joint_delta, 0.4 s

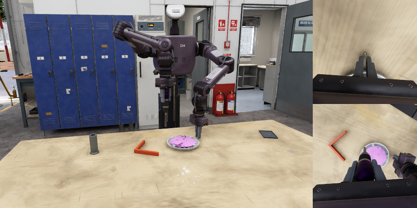R joints 116 34 -123 101 -69 17 124, 496 -174 1015, 0 0 -100, -50 86 0, 34. L joints 71 9 -104 65 -67 -11 77, 487 25 783, -1 0 -100, 93 36 0, 6. Torso joints 786. Base. Camera 1615 -442 1273, -95 18 -24, 19 98 -2

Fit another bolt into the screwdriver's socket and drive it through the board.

R501500501500499501500466 L490494495482511500489502 B500500500
